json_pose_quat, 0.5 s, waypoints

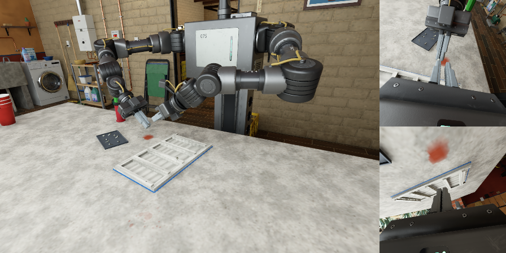R 508 -116 76, 1 74 -67, -98 15 15, 2. L 500 -63 114, 0 -83 -56, -100 0 0, 11. Base. Camera 1031 457 388, -75 -52 -40, -56 83 -3
{"right": {"position": [0.508, -0.116, 0.076], "rotation": [0.256, -0.572, 0.713, 0.314], "gripper": 0.002}, "left": {"position": [0.500, -0.063, 0.114], "rotation": [0.331, 0.625, -0.625, 0.331], "gripper": 0.011}, "base": [0.000, 0.000, 0.000]}

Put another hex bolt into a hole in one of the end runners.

{"right": {"position": [0.500, -0.098, 0.082], "rotation": [0.328, -0.627, 0.627, 0.326], "gripper": 0.000}, "left": {"position": [0.500, -0.065, 0.112], "rotation": [0.332, 0.624, -0.625, 0.332]}, "base": [0.000, 0.000, 0.001]}
